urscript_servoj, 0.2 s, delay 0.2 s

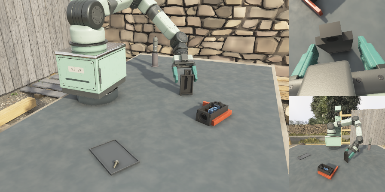R joints -86 76 -48 102 9 38 110, 380 192 77, 37 -64 -67, -87 -50 0, 82. Camera 638 -919 476, -36 84 -40, 92 39 -1
servoj([-1.4992, 1.3248, -0.8406, 1.7772, 0.1620, 0.6608, 1.9133])
rq_move(31)

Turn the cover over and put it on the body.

servoj([-1.4981, 1.3325, -0.8399, 1.7743, 0.1625, 0.6591, 1.9159])
rq_move(140)
